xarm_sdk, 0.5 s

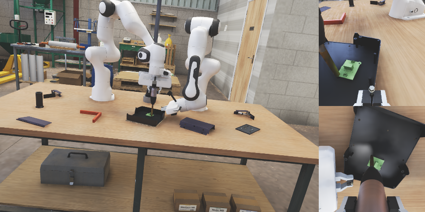R 381 33 180, 0 0 -100, -3 -100 0, 37. L 320 102 56, -15 -93 -34, -99 17 0, 2. Camera 1781 46 527, -95 2 -30, -1 99 10
right.set_servo_cartesian([380.8, 32.6, 180.3, 179.8, -0.2, -1.6])
right.set_gripper_position(394)
left.set_servo_cartesian([320.2, 101.8, 56.0, -179.2, -70.2, -100.2])
left.set_gripper_position(24)

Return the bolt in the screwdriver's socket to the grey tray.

right.set_servo_cartesian([379.9, 32.7, 180.3, 179.7, -0.2, -32.6])
right.set_gripper_position(288)
left.set_servo_cartesian([319.8, 102.0, 52.9, -179.6, -69.9, -99.7])
left.set_gripper_position(0)
